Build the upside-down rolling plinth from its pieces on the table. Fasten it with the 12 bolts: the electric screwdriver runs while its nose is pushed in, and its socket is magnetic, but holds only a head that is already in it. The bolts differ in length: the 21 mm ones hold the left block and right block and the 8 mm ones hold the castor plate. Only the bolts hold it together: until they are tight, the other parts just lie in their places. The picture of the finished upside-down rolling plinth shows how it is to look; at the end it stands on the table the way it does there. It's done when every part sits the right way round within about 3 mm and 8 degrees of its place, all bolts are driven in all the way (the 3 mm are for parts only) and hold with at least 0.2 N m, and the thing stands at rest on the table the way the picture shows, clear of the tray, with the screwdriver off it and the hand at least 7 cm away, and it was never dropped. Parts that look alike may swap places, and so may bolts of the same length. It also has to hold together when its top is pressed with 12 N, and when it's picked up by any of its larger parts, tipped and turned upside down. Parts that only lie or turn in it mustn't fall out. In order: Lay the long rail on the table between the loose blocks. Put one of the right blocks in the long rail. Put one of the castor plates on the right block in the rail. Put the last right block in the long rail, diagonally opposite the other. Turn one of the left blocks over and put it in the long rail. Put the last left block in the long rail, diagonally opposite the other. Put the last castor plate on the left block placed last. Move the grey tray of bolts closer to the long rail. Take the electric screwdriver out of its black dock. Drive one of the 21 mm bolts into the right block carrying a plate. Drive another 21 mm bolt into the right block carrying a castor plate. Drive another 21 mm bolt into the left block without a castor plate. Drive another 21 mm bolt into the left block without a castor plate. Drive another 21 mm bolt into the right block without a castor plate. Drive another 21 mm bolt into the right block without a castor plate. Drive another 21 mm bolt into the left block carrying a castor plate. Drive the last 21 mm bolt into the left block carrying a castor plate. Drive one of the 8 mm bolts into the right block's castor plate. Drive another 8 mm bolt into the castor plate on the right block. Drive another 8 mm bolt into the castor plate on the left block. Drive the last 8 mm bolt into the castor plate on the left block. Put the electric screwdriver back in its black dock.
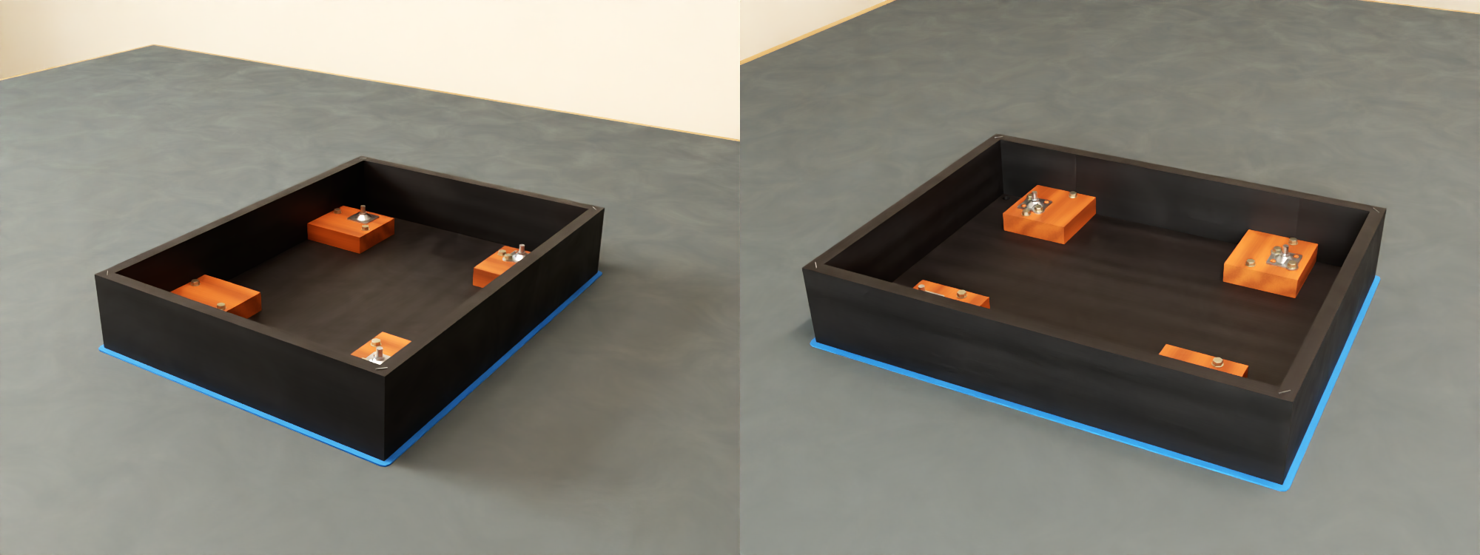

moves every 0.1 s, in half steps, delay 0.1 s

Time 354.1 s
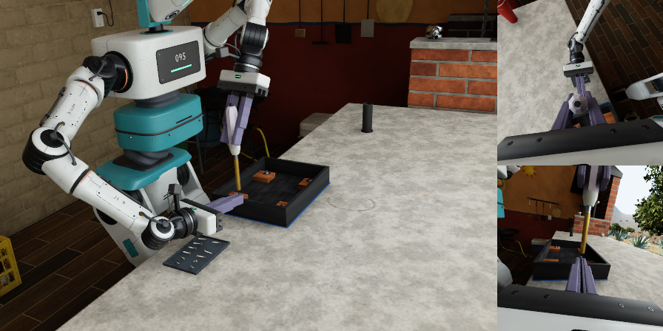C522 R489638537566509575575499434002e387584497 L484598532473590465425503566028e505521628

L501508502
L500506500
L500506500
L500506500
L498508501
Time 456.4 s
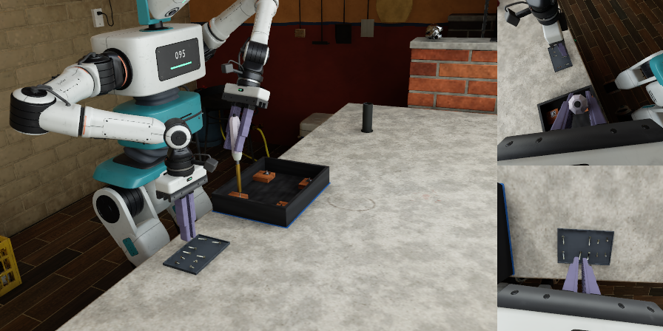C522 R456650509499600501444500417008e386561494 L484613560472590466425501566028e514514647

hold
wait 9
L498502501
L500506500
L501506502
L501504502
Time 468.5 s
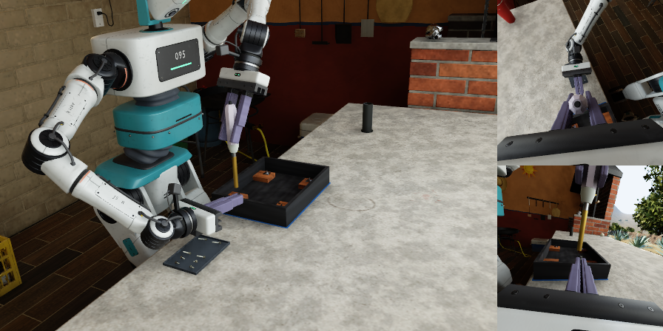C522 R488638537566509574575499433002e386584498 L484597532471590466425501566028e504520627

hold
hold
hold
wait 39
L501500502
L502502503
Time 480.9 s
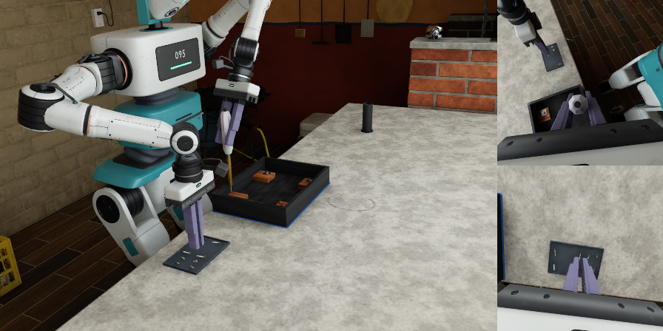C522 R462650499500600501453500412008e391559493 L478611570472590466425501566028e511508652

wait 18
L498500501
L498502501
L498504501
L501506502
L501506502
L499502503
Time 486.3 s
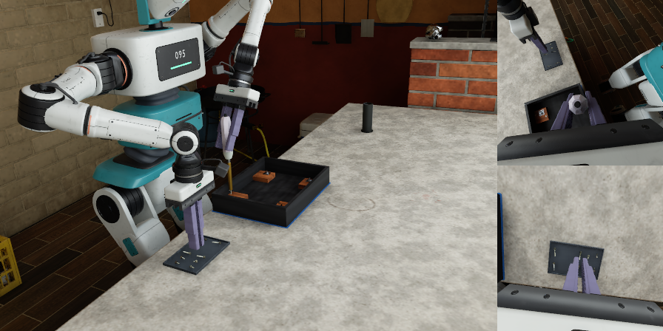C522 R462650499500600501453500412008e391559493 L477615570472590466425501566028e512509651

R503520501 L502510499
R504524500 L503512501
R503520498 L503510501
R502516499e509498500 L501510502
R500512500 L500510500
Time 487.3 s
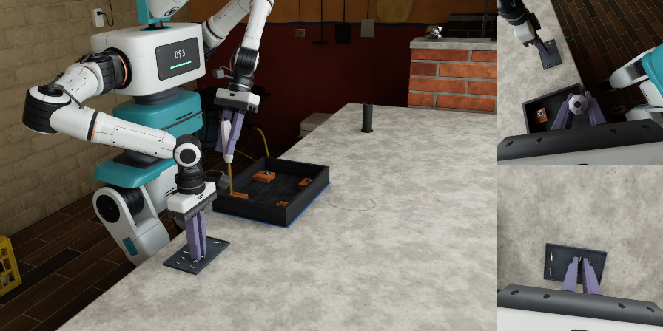C522 R463657499499600501452500412011e394560493 L477618570472590466425501566028e512510649

R500500500 L500510500
hold
hold
L501508502
R502500499
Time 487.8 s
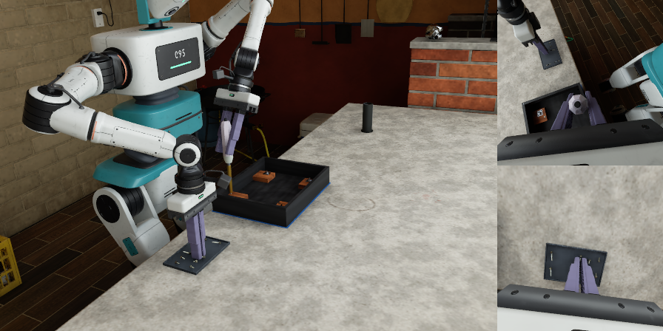C522 R463657499499600501453500412005e394560493 L477618570472590466425501566028e512510649

R503502498
R505502497 L500510500
R503502498
R502502499 L501510502
R502504499500500500495
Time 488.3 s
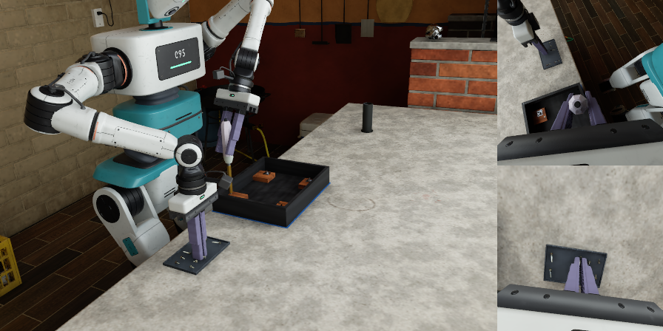C522 R463657498499600501453500412005e395561493 L477618570472590466425501566028e512511649

hold
hold
hold
hold
hold
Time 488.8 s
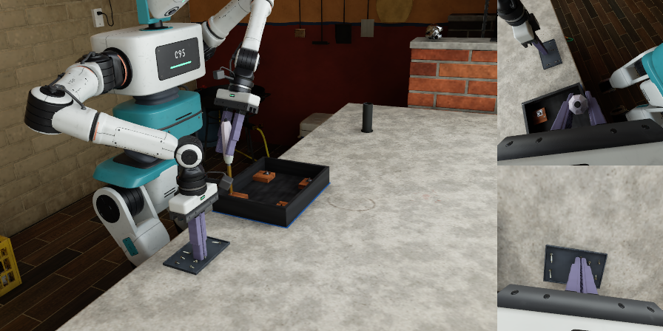C522 R463657498499600501453500412002e395561493 L477618570471590466425501566028e512511649

hold
L500508500
L500510500
hold
hold
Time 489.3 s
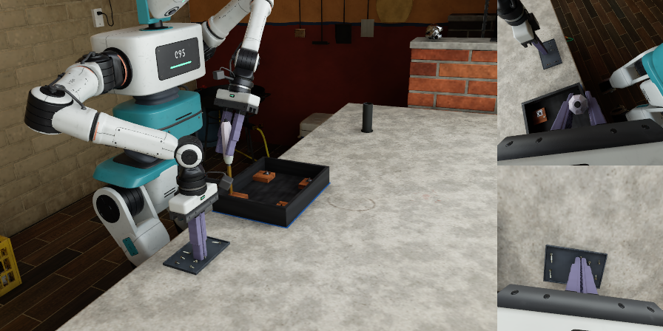C522 R463657498499600501453500412002e395561493 L477618570472590466425501566028e512511648

hold
hold
R500496500 L500510500
R502490499
R502484499502498499500 L499508498
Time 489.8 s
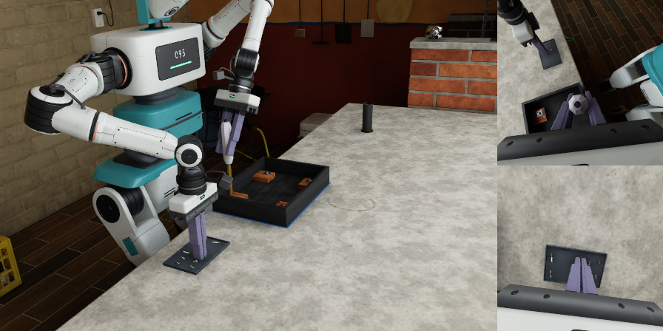C522 R464656498500600501453500412002e394560493 L477619570472590466425501566028e512511648

R501480502503496498500
R505478509506492494500 L500508500
R511478515510488490500
R515482522514482485500
R516488525518476479500
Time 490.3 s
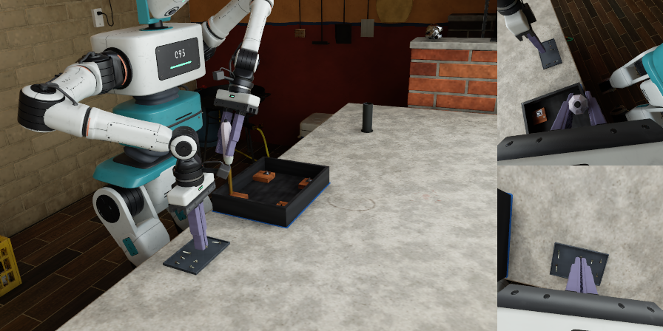C522 R465650501507599509462511408002e390559493 L477619570472590466425501566028e512511648

R517494527520472475500
R519494530521470472500
R519494530520470470500 L500510500
R519492530519470469500
R519494530518472467500
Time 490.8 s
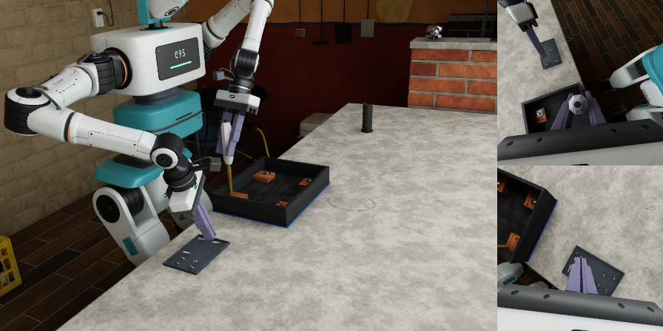C522 R471648510527591532495534406002e382561494 L477619570472590466425501566028e512511648

R519494530517474465500
R518492529514474464500
R518492529513474463500 L500510500
R518490529512476461500
R519488530510478460500
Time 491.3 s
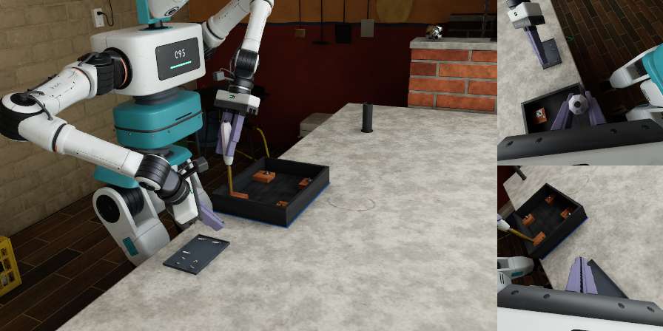C522 R476646518546572552531542415002e378565495 L477619570472590466425501566028e512511648

R519488530509478458500
R519488530510480457500
R517488527508482457500 L500510500
R517486527507484455500
R517484530507486455500 L500510500
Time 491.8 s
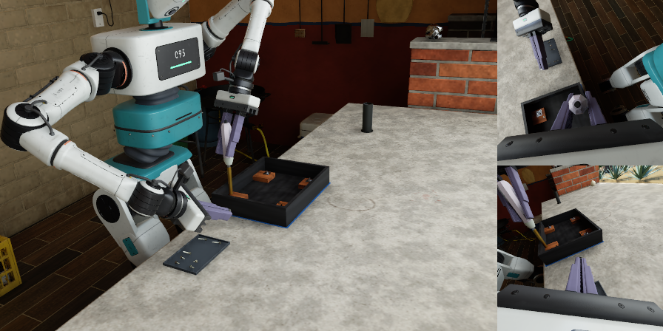C522 R481642526559546566561529426002e379571496 L477619570472590466424501565028e512511648

R516484528507488455500
R516486528505490456500e517532502 L500512500
R515490526504492459500
R515490523505494465500
R515490522505496472500
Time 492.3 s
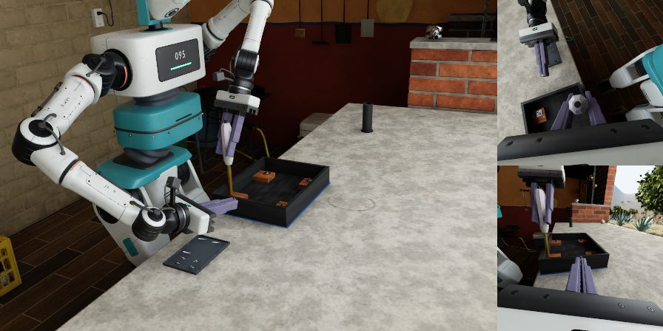C522 R485639534566517574574506433002e384580497 L477619570472590466425501566028e512512648

R513494518503498480500
R511498515500500488500
R509500508501500493500
R506502506
hold
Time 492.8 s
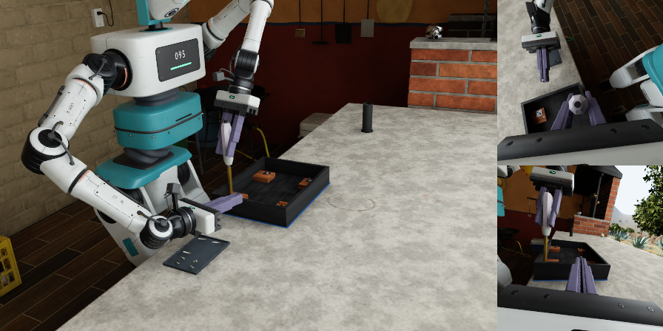C522 R488638537566508574575498433002e386585498 L477619570472590466425501566028e512511648

hold
hold
hold
hold
hold
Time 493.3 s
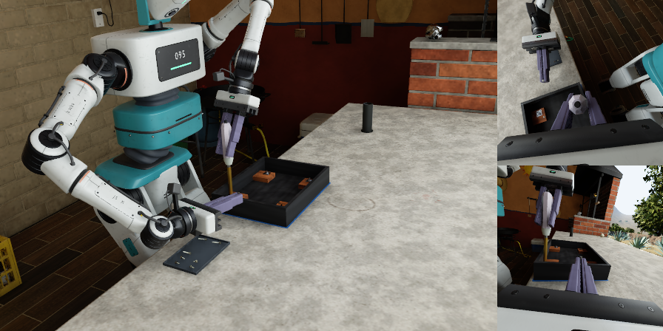C522 R488638537566508574575498433002e386585498 L477619570472590466425501566028e512512648

hold
hold
hold
L501508502
L501500502
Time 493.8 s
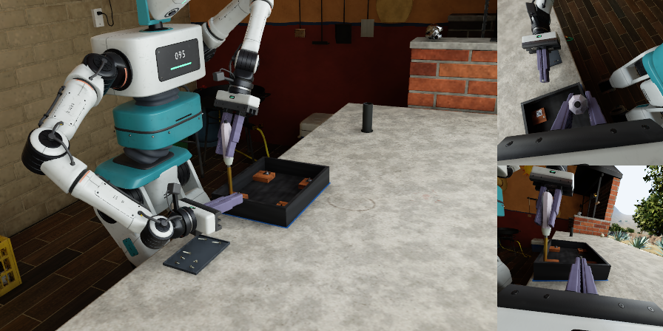C522 R488638537566508574575498433002e386585498 L477619570472590466425501566028e512511648

L500490500
L500474500
L500452500
L499434498
L498428497
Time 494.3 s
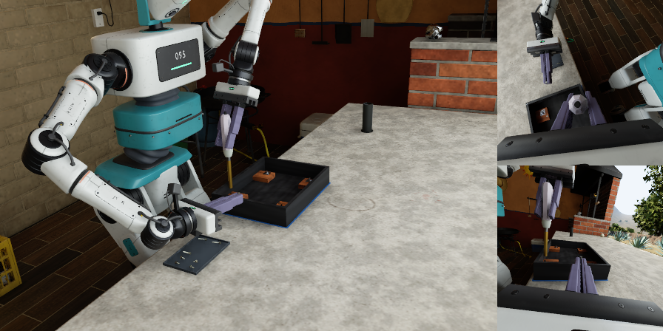C522 R488638537566508574575498433002e386585498 L477609570472590466425501566028e510507653

L503432485
L508446470
L511464450
L512484431
L514496419
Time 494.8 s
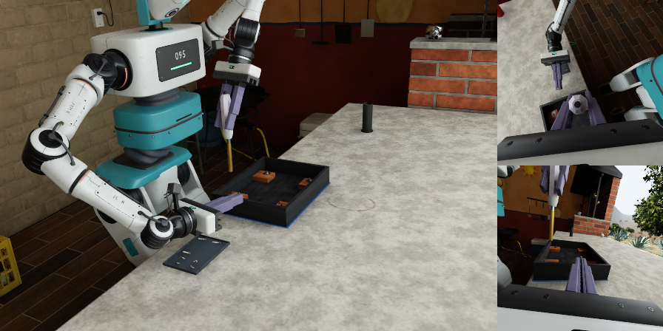C522 R488638537566508574575498433002e386585498 L480597559472590467425501566028e509507649

L512498411
L512498411
L513500417
L512502431
L510502448
